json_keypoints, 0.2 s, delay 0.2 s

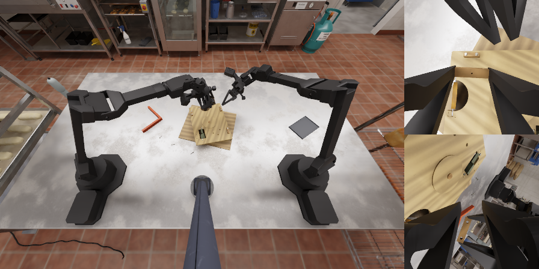R 388 -108 900, -50 72 -48, -62 9 78, 22. L 403 -55 899, 30 -51 -81, -95 -20 -22, 33. Head 0 60. Camera -93 0 1412, 50 0 -87, 0 -100 0
{"right": {"points": [448.0, -194.2, 957.7, 401.2, -109.9, 883.2, 374.9, -106.1, 916.2]}, "left": {"points": [367.7, 6.6, 996.2, 377.7, -59.9, 893.3, 428.7, -49.3, 905.2]}, "head": [0.001, 1.046]}

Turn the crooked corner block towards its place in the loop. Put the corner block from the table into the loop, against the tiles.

{"right": {"points": [462.3, -206.4, 957.7, 419.0, -115.6, 889.0, 400.0, -106.8, 925.5]}, "left": {"points": [367.9, 6.4, 996.3, 382.5, -59.0, 894.4, 424.0, -50.3, 904.1]}}
